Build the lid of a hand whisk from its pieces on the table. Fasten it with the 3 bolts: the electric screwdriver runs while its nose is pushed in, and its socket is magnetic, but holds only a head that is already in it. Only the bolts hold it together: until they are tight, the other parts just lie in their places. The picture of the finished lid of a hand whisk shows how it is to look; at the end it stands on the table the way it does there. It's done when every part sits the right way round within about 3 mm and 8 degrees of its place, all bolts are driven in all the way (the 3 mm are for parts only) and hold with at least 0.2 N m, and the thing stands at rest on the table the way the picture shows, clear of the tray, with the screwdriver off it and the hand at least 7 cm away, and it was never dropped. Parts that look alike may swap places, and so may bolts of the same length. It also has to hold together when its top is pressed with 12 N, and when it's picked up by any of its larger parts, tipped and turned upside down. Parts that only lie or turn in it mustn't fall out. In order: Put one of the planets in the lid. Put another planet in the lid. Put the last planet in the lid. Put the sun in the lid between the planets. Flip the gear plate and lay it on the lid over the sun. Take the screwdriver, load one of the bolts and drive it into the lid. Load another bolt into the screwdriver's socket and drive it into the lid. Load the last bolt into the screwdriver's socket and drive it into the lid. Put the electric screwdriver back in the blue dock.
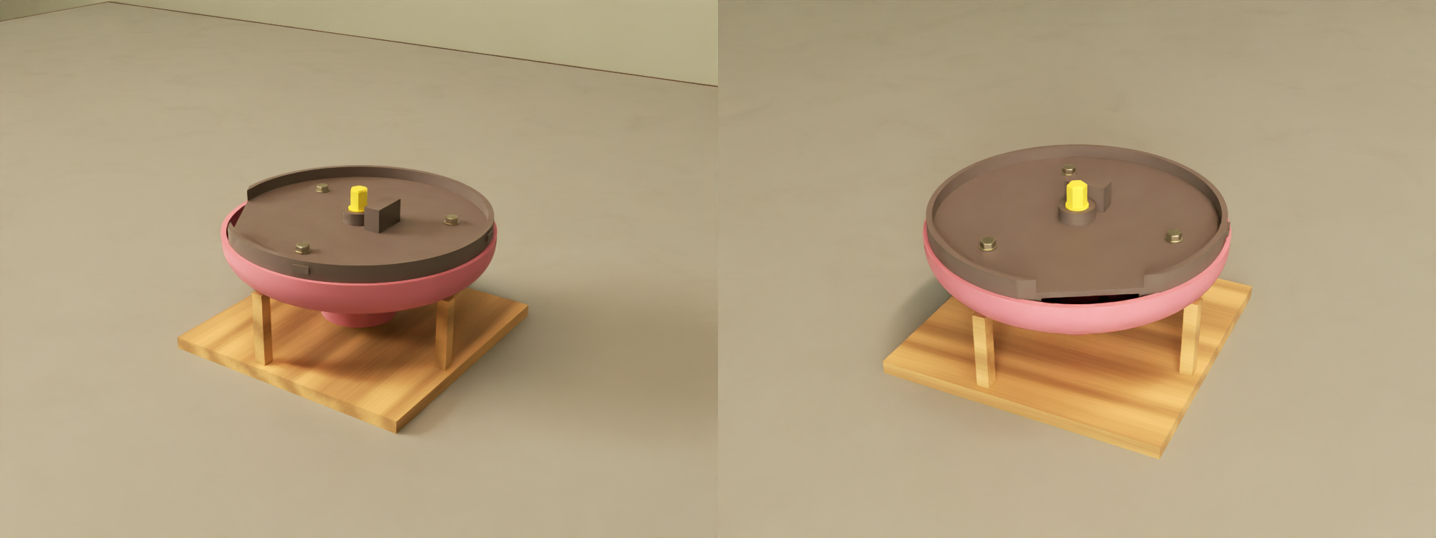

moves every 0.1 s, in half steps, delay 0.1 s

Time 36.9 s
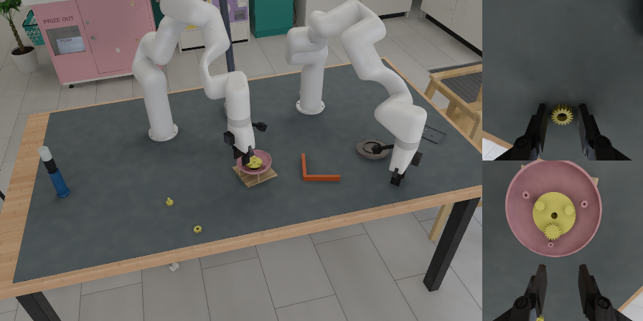C541 R479742526500600500563500422039e438642616 L620765525500600500557500582038e563649595

R441518416500482500500
R441522416500482500500
R440520412500482498500e516516436 L500504502
R442520411500482498500
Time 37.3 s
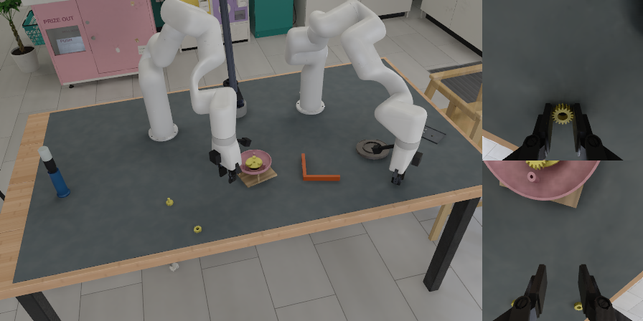C541 R467746507500600501573501432039e442644602 L620765525500600500557500582024e563649595

R447518412498482498500
R444518409498482500500
R444518409498482500500e507530427
R447518412498480498500
